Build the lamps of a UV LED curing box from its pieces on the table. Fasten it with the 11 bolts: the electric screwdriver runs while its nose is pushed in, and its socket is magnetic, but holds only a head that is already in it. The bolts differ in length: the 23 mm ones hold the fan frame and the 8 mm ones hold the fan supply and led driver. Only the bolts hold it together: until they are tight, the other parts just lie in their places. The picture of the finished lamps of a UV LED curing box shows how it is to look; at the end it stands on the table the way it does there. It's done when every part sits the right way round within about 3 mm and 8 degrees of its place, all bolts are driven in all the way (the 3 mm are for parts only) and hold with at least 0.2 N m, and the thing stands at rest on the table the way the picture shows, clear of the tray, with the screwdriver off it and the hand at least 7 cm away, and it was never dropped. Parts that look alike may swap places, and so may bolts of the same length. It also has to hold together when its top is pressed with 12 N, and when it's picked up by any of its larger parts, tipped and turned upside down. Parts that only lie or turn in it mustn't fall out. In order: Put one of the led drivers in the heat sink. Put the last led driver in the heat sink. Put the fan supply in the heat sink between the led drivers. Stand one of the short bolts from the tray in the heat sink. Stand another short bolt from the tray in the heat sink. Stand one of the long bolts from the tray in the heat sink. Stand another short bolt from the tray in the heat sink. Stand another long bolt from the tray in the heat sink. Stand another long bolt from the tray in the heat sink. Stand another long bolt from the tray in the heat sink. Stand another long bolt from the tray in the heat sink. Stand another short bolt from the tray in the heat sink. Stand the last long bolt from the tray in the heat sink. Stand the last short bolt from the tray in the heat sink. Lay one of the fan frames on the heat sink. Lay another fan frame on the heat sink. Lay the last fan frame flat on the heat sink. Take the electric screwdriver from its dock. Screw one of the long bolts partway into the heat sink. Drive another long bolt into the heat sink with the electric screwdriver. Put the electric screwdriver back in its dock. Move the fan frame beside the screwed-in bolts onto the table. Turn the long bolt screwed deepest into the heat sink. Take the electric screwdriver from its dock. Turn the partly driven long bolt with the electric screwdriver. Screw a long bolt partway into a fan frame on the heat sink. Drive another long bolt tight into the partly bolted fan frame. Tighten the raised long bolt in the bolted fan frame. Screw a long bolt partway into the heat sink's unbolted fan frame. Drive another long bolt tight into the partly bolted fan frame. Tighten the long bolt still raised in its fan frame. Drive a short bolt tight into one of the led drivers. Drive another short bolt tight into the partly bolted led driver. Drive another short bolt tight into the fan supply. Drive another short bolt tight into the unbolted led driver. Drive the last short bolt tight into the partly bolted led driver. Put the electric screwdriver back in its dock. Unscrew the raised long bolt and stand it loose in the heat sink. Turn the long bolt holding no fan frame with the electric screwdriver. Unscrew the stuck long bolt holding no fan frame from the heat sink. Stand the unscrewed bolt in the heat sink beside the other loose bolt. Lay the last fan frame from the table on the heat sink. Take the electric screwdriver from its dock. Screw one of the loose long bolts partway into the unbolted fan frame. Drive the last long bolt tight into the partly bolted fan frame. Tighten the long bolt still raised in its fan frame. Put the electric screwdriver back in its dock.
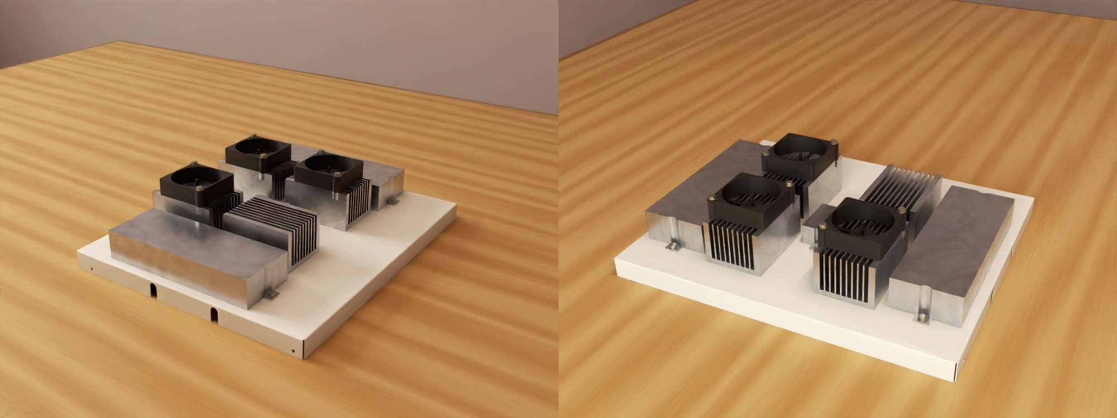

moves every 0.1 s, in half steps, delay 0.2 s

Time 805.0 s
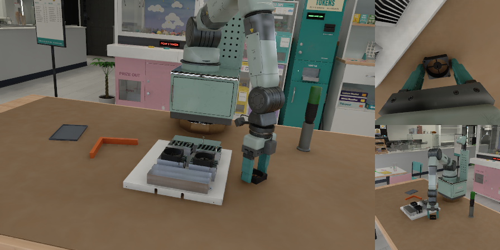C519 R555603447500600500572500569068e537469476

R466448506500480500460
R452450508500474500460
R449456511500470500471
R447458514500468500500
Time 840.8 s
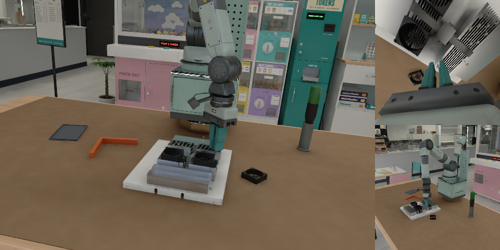C519 R526587456500600499456501590013e506454483

R500498500500584500500
R498500501500584500500
R500500500500586500500
R501500502500586500500
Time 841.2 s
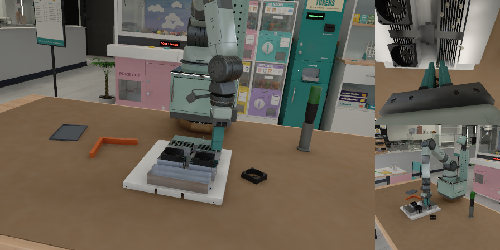C519 R526587456499600500515501599013e512452483

R500498500500582500500
R500498500500554500500
hold
hold
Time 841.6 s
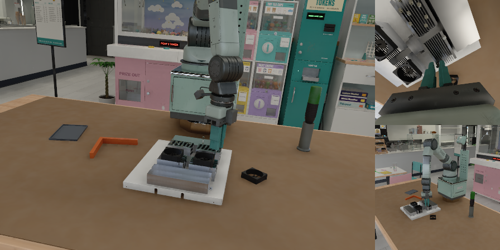C519 R526587456499600500568501574013e517452484

R500500500500500500500
hold
hold
hold
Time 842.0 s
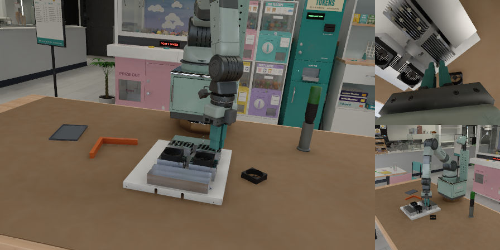C519 R526587457499600500570501571013e517452484

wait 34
R500500500500506500500
R500500500500520500500
R500500500500536500500
R500500500500554500500
R500500500500570500500
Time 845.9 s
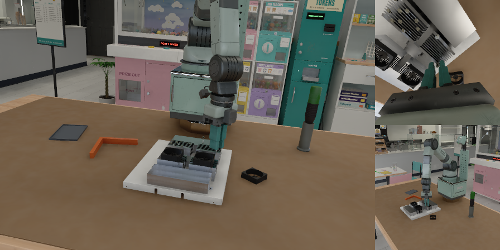C519 R526587457499600500577501564013e518451484

R500502500500588500500
R500502500500596500500
R500500500500600500500
R500500500500598500500
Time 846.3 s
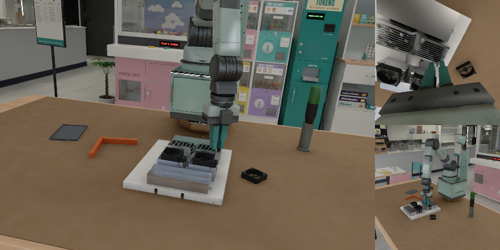C519 R526587457499600500599501516013e522452484

R498500501500600500500
R501502502500600500500
R500502500500600500500
R500502500500600500500
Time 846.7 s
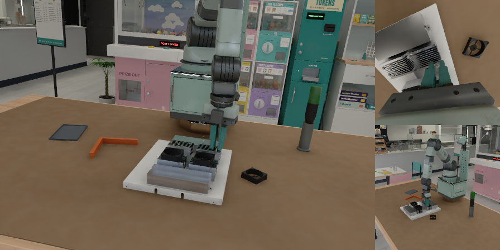C519 R526587457500600501585501447013e527452485

R500500500500600500500
R500500500500600500500
R500502500500602500500
R500502500500594500500
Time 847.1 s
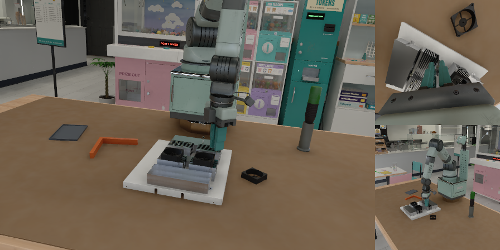C519 R526587457500600501529501404013e533452486

R500502500500580500500
R500500500500562500500
R500500500500546500500
R500500500500528500500
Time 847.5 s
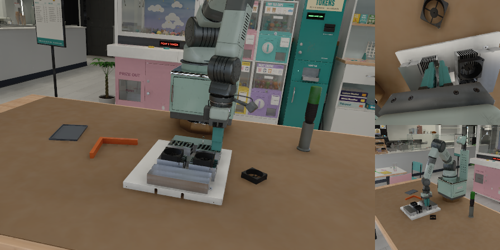C519 R526587457501600501467501406013e538454486

hold
R500500500498504501500
hold
R500500500500500500500
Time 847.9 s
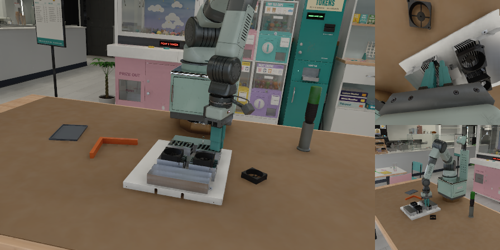C519 R526587456501600500451501413013e540454487

hold
R500500500
hold
hold
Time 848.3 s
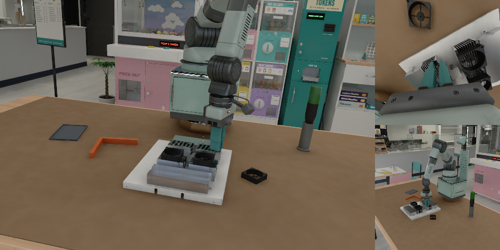C519 R526587457501600500451500413013e540454487

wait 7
R500500500500500500487
hold
hold
hold
hold
hold
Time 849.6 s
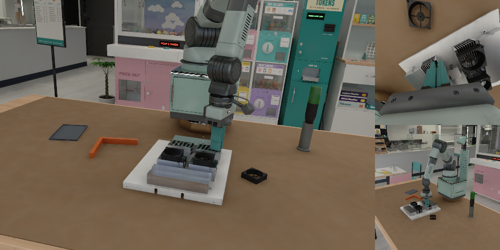C519 R526587456501600500451500413006e540454487

R500500500500498500500
R500500500500486500500
R501500502500472500500
R501500502500454500500
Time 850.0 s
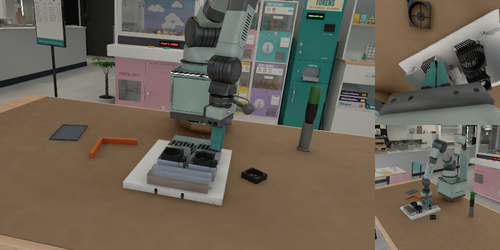C519 R526587456501600500454500411006e539454487

R501500502500438500500
R501500502502420499500
R503500501502408499500
R500500500502400499500
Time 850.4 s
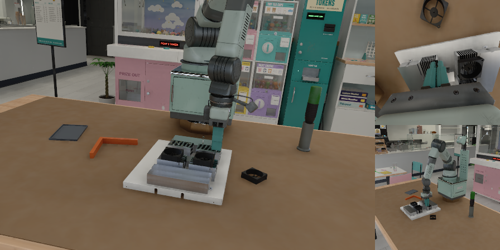C519 R526587456500600500493500400006e535453486

R500500500500398500500
R500500500500400500500
R500500500500400500500
R499500498500398500500
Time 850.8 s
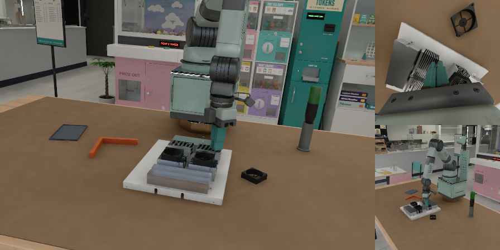C519 R526587457500600501560501420006e530452485

R499500498500400500500
R500500500500400500500
R500500500502398499500
R500500500502400499500
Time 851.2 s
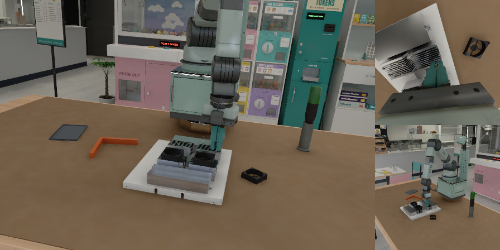C519 R526587457499600501598501481006e525452484

R500500500500402500500
R500500500500412500500
R500500500500426500500
R500500500500446500500
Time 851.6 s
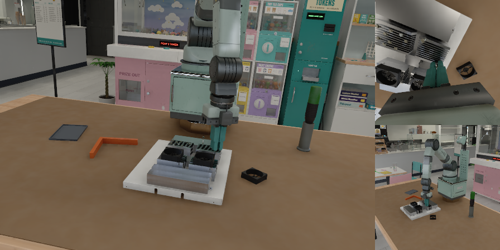C519 R526587457499600501588501548006e520452484

R500500500500462500500
R500500500500480500500
hold
hold
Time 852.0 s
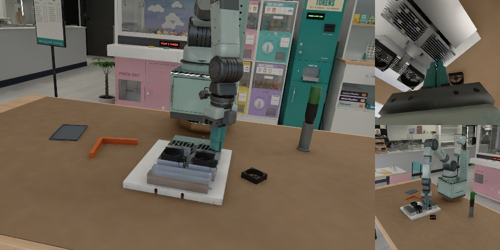C519 R526587457499600500570501571006e517452483

hold
hold
hold
hold
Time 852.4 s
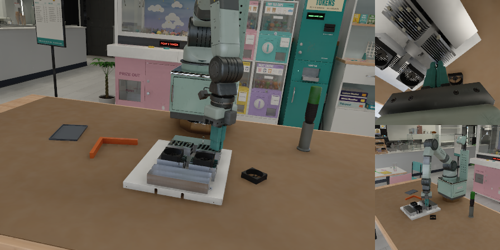C519 R526587457499600500570501571006e517452483

hold
hold
hold
R500500500500494500500
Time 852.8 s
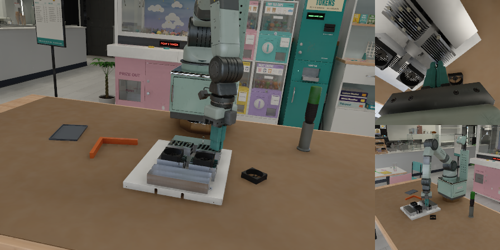C519 R526587457499600500570501571006e517452483

R500500500500482500500
R500500500500466500500
R500500500500450500500
R500500500500434500500
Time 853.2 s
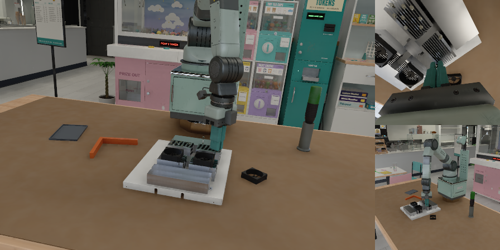C519 R526587457499600500561501579006e516452483

R500500500502418499500
R500500500502406499500
R500500500500398500500
R500500500499398498500
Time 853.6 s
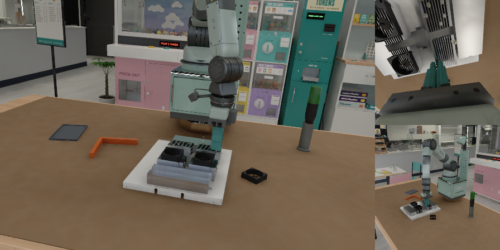C519 R526587457499600500510500600006e511453483

R500500500500400500500
R500500500500400500500
R501500502500400500500
R501500502500402500500
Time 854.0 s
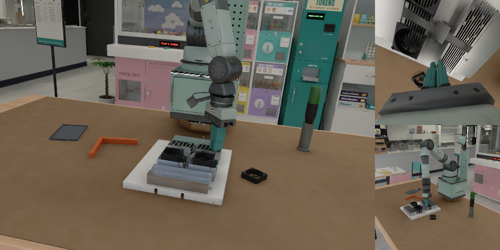C519 R526587456499600499441500580006e503455482

R501500502500402500500
R500500500502402499500
R500500500502398499500
R500500500500402500500
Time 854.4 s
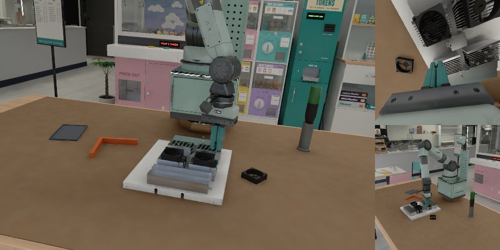C519 R526587457499600499403500523006e495457482

R500500500499414498500
R500500500500432500500
R500500500500450500500
R502502499500466500500
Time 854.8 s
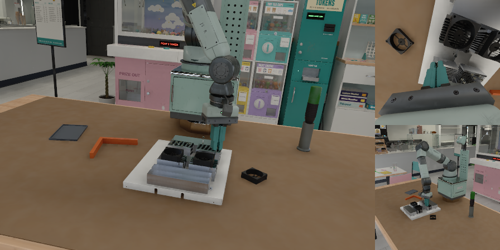C519 R526587457500600499407500463006e488460482

hold
R500502500500494500500
hold
hold
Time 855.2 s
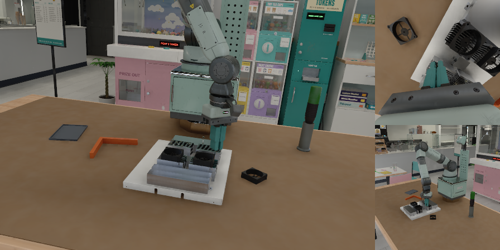C519 R526587457500600499414500449006e487461482

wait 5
R500502500500502500515
R500502500500502500506
hold
hold
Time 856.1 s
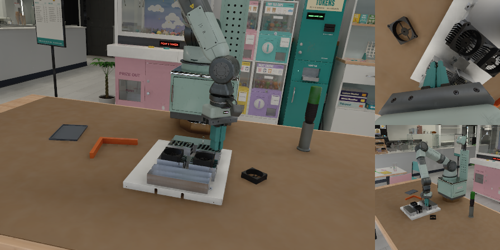C519 R526587457500600499414500449006e487461482

hold
R502498499500512500500
R502498499500528500500e501498502
R500500500500548500500
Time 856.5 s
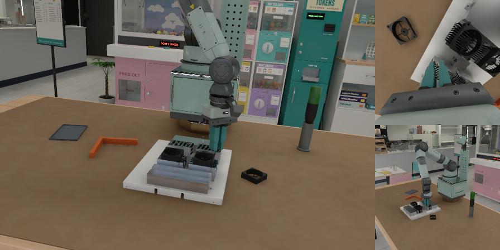C519 R526588457500600500413500450012e487461482

R498500501500564500500
R500500500500582500500
R500500500500598500500
R499500498500606500500
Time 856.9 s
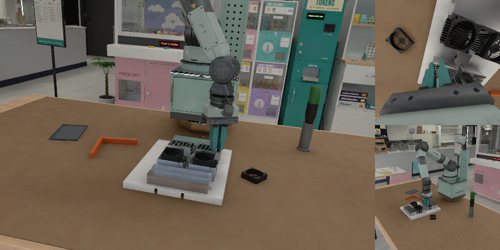C519 R526587457500600499401500485012e491459482

R499500498500608500500
R500500500500608500500
R498500501500606500500
R498500501500606500500
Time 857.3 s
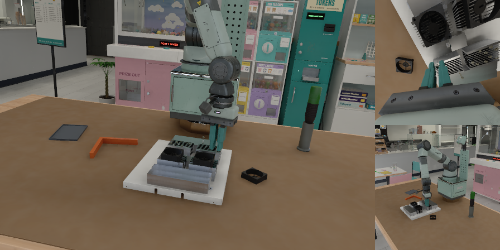C519 R526587456500600499418500557012e499456482

R500500500500608500500
R501500502500606500500
R500498500500606500500
R500498500501608502500
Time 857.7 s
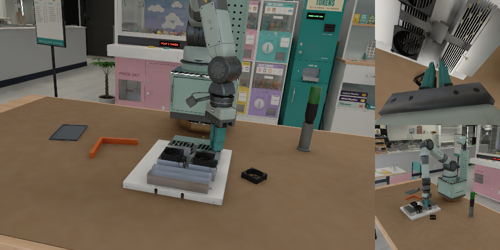C519 R526587457499600500480500598012e508454483

R500500500501606502500
R500502500500606500500
R500500500500606500500
R500500500500606500500
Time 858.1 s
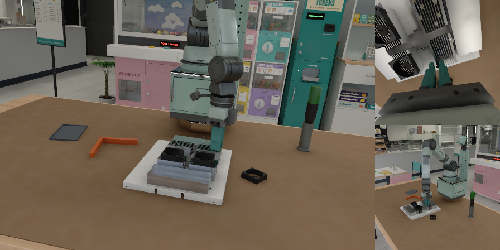C519 R526587457499600500554500584012e515452483

R500500500500606500500
R500500500500606500500
R500500500500608500500
R501500502500606500500
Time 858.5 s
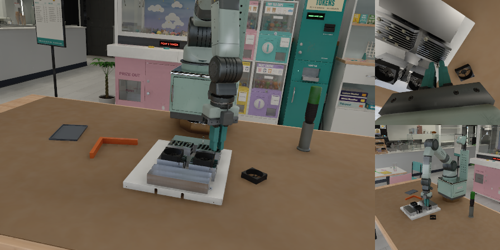C519 R526587457499600501597500523012e521452484

R501500502500606500500
R501500502500608500500
R500500500500608500500
R500500500500604500500
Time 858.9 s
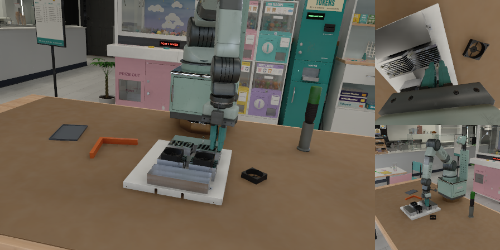C519 R526587457500600501586500449012e526452485

R500500500500604500500
R500500500500606500500
R500500500500604500500
R500500500500594500500
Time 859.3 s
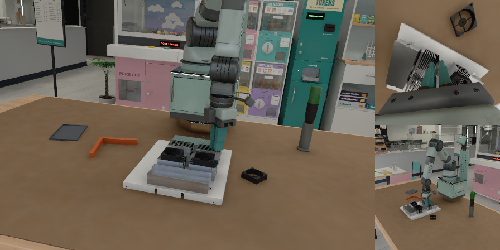C519 R526587457501600501527500404012e532452485

R500500500500578500500
R500500500500560500500
R500500500500544500500
R500500500500524500500
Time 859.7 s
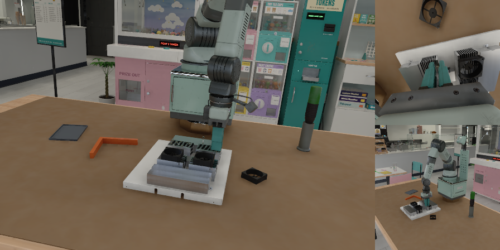C519 R526587457501600500465501406012e537453486

hold
hold
R500500500500500500500
hold
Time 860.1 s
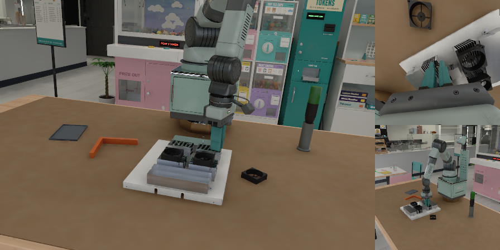C519 R526587457501600500451501413012e538454486

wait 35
R500500500500500500488
hold
hold
hold
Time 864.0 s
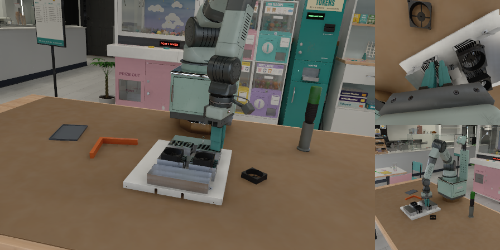C519 R526587456501600500451501413007e538454486

hold
hold
hold
hold
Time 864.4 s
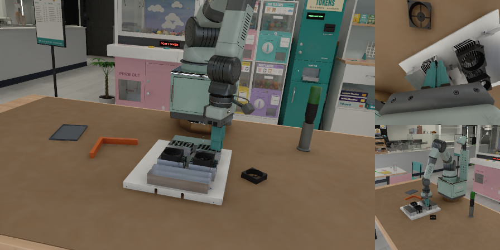C519 R526587456501600500451500413006e538454486

hold
hold
hold
hold
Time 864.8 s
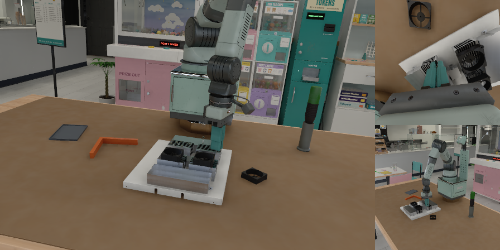C519 R526587456501600500451500413006e538454486

hold
hold
hold
hold
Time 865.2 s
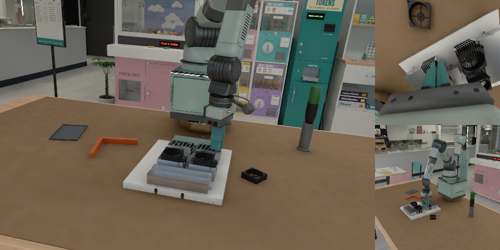C519 R526587456501600500451500413006e538454486

hold
hold
R501500502500498500500
R501500502500488500500
